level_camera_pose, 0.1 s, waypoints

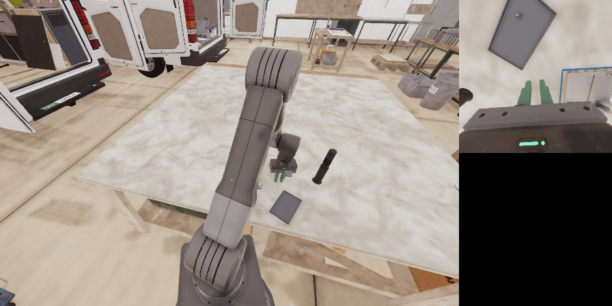R 237 667 528, -1 100 0, -100 -1 1, 16. Base. Camera 736, 0 68 73, 100 0 0
R559667382499600500400499501016 B500500500

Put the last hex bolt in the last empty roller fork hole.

R561667380498600492401499514016
